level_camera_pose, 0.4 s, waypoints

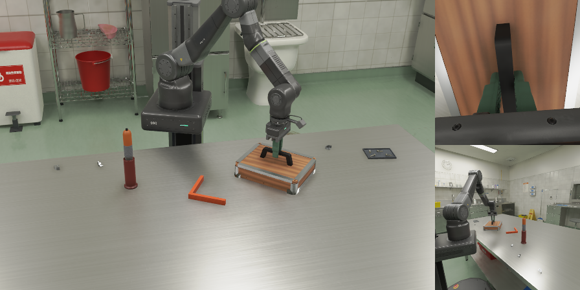R 232 918 1677, 0 100 0, -51 0 -86, 15. Base. Camera 1005, 1 47 88, 100 -1 0
R558729669500600500449500414015 B500500500

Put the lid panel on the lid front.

R558730669500600500449500414000
